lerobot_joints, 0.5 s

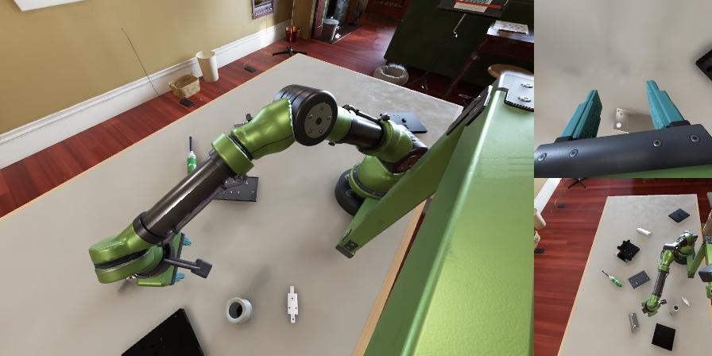R joints -56 56 22 61 -56 85 18, 257 492 60, 18 -11 -98, -60 77 -20, 62. Camera 28 444 537, 38 -45 -81, -76 -65 0
{"j1.pos": -55.9, "j2.pos": 55.7, "j3.pos": 22.1, "j4.pos": 60.7, "j5.pos": -56.2, "j6.pos": 85.1, "j7.pos": 18.1, "grip.pos": 66}

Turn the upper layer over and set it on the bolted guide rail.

{"j1.pos": -57.9, "j2.pos": 63.6, "j3.pos": 37.1, "j4.pos": 50.4, "j5.pos": -67.1, "j6.pos": 92.4, "j7.pos": 2.3, "grip.pos": 66}
